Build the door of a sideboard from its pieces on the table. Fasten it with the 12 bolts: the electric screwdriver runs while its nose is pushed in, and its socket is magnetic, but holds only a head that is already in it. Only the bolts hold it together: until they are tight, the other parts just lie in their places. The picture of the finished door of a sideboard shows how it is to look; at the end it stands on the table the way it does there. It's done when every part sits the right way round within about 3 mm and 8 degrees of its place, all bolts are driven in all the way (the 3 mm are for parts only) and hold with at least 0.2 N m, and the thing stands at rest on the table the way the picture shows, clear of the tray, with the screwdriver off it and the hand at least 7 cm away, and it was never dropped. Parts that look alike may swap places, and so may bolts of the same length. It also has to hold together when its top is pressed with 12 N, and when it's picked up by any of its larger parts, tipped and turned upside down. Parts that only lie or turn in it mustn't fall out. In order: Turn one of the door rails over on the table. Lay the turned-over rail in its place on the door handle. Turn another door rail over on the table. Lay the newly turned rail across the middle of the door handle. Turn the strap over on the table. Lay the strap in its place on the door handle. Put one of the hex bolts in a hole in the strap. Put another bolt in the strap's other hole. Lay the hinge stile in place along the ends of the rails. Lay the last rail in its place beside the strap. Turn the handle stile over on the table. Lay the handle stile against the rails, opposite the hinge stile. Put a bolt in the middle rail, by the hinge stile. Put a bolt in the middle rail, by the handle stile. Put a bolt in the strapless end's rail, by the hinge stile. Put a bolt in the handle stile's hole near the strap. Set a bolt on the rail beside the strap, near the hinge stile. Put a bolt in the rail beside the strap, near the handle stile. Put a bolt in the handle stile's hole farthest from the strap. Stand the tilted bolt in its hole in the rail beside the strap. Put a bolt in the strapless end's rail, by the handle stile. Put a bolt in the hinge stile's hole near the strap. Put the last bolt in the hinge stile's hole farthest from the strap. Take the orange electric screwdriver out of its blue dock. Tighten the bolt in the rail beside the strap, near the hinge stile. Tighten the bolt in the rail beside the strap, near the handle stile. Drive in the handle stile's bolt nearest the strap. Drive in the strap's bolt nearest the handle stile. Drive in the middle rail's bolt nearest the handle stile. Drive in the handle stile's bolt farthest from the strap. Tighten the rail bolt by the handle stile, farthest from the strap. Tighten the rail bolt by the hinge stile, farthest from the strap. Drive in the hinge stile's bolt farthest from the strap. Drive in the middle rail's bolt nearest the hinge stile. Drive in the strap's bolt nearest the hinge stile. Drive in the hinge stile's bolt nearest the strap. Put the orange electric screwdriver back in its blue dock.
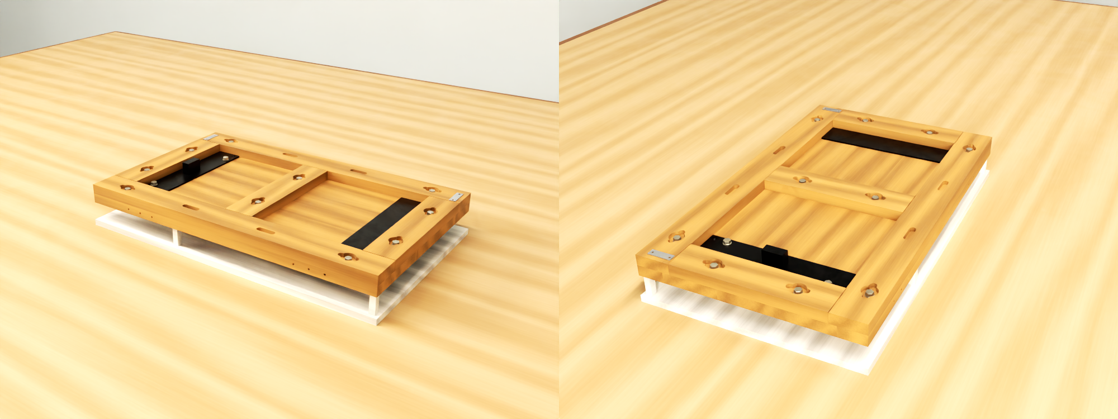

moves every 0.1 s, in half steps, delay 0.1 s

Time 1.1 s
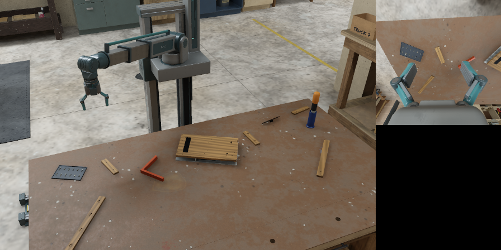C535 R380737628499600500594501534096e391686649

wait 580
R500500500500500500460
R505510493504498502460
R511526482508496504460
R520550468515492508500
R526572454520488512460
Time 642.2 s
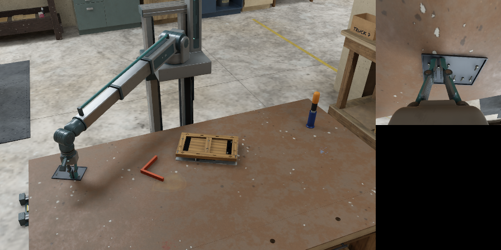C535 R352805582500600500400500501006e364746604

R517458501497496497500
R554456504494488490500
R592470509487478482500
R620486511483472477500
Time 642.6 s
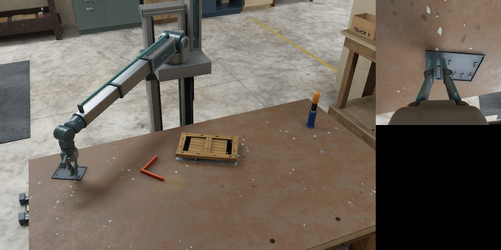C535 R355800583502600499400502499006e365741605

R632494514481468474500
R635492517481468471500
R635488517480468470500
R635488514480468470500
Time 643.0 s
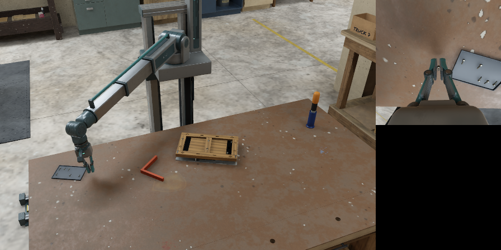C535 R376798585516598491403514480006e377740612

R638492511481468471500
R637490510481468471500
R637486513481468471500
R639484513481468471500
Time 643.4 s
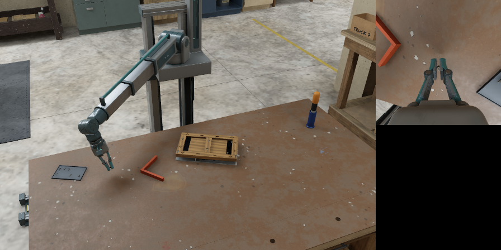C535 R399796587534593485412526461006e389741618

R639484513480468473500
R638490514480466473500
R636492515481468471500
R635494517480468470500
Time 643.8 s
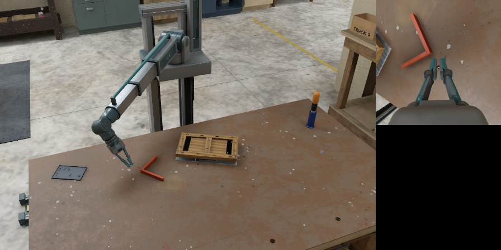C535 R422794590552584483426533442006e402743622

R636492515481468471500
R635494517481468471500
R636492515481466471500
R636488515481468471500
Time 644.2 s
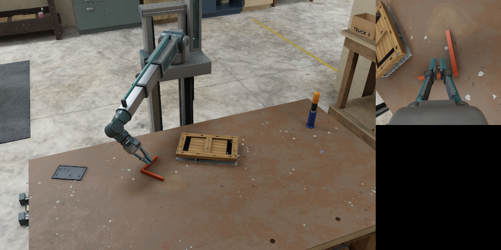C535 R445793593567572486445537425006e414748624

R638486514480468473500
R638486514480468473500
R636488515481468471500
R635488517481468471500
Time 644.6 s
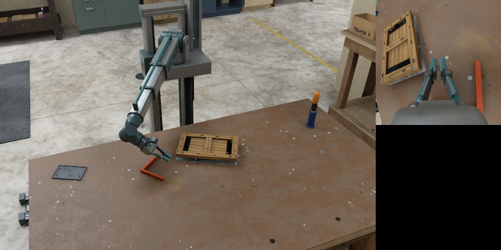C535 R468791596580559492466534412006e428753623

R635488517481468471500
R633488518481468471500
R633486518481468471500
R635486519481466471500
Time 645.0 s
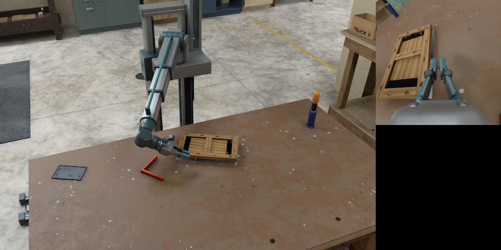C535 R494789599590543504492527404006e448759620

R635486519480466473500
R635486519480468473500
R634486515481468471500
R632486514481468471500
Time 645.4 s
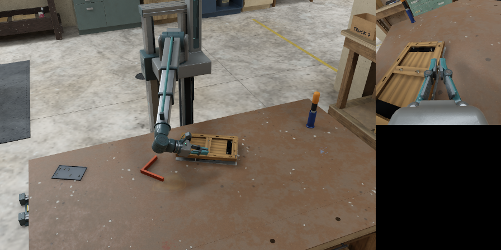C535 R514786602594531516512517402006e462763616

R624494510484470475500
R600508507485476479500
R571522503490484485500
R537538500
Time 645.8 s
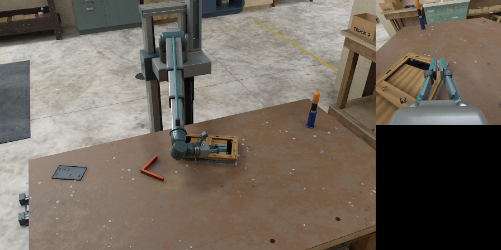C535 R535785604593519531530504405006e481768610

R516540500497496497500
R504530502
hold
hold
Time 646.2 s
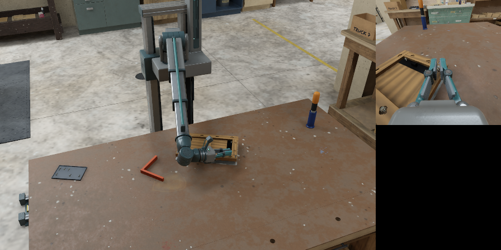C535 R540791604593517534534500406006e485775608

hold
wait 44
R503504500
R507510502500500497500
R507514502
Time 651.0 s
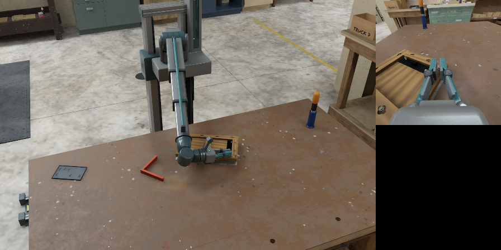C535 R540792604593517534534500406006e486775608

R504514499
hold
hold
hold
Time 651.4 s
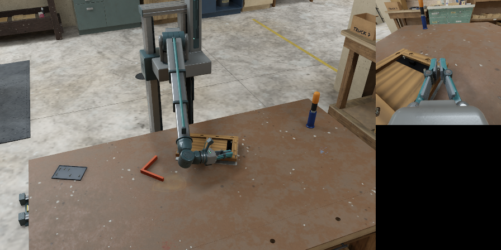C535 R541794604593516534535499406006e486778608

hold
hold
hold
hold
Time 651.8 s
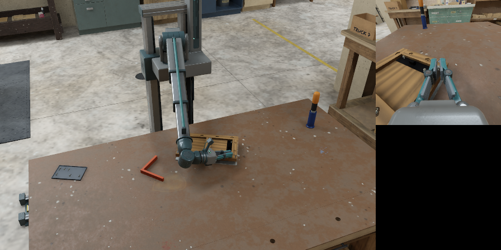C535 R541794604593516534535499406006e486778608

hold
hold
hold
hold
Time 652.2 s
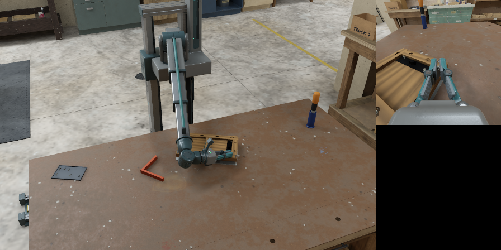C535 R541794604593516534535500406006e486778608

hold
hold
hold
hold
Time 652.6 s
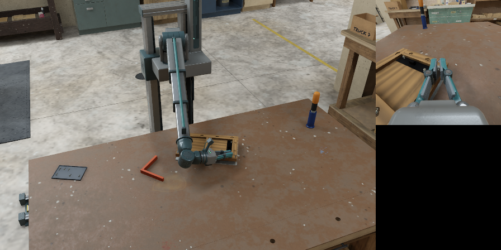C535 R541794604593516534535500406006e486778608

R500502500
R500506500
R499508498
hold
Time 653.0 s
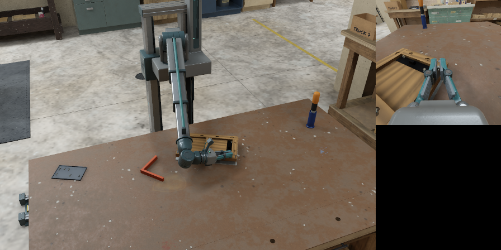C535 R541794604593516534534499406006e486778608

R499502498500500500515
R499500498498500501507
hold
R498500501
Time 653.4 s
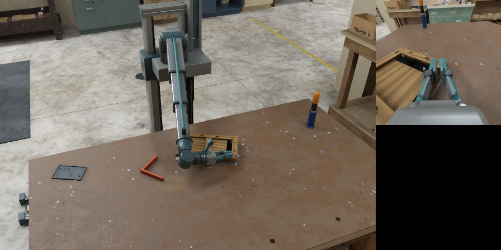C535 R541795604593516534534499406012e486779608

hold
hold
hold
hold
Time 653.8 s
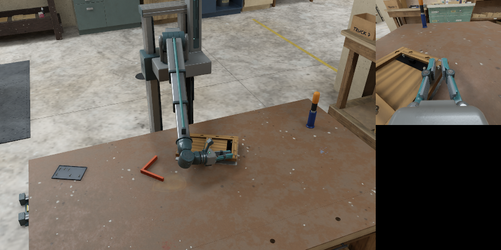C535 R540795604593516534534499406013e486778608

R500492500
R499476498
R499462498502500499500
R499458496
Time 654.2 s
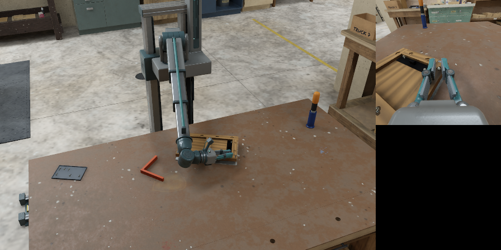C535 R540793604593516534535499406013e486777608

R500464497
R500478497
hold
hold
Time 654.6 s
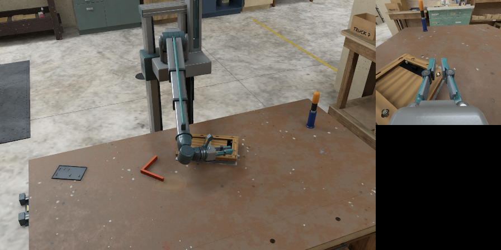C535 R540787604593516534534500406013e486772608

hold
hold
hold
hold
